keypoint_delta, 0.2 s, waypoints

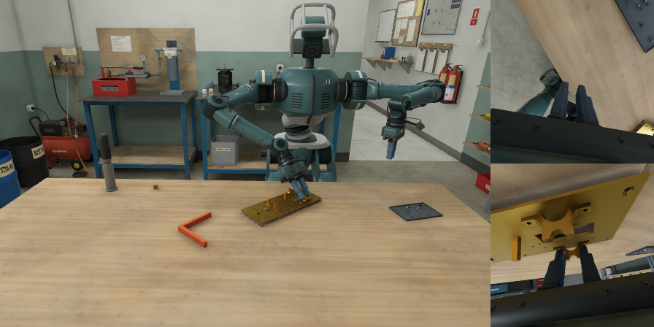R 222 548 1081, 43 70 -57, 79 1 61, 23. L 586 446 1230, 0 100 0, -66 0 -75, 14. Base. Camera 1347, 0 37 93, 100 0 0

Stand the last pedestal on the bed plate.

R501500500486500489510500507 L500500500 B500500500
